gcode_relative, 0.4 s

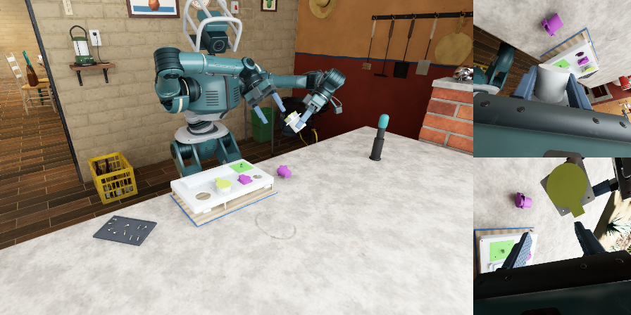R 446 13 237, 65 14 -75, 63 46 63, 72. L 502 92 194, -18 -59 -78, 67 -66 34, 48. Base. Camera 1170 -657 530, -74 51 -43, 57 82 -1

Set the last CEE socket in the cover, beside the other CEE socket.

T1 G91 G1 X-16.6 Y46.3 Z19.9 A-6.4 B-4.3 C18.2 S71.8
T2 G91 G1 X-2.9 Y-1.5 Z2.5 A-1.1 B0.4 C0.8 S37.6
